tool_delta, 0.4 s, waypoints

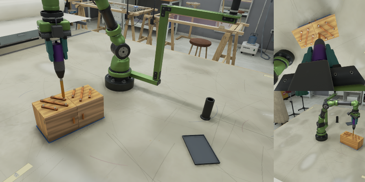R -262 284 696, 1 100 -2, -83 0 -55, 37. Camera 1348, 3 51 86, 100 -6 0

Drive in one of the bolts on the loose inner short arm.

R506500493500500500490
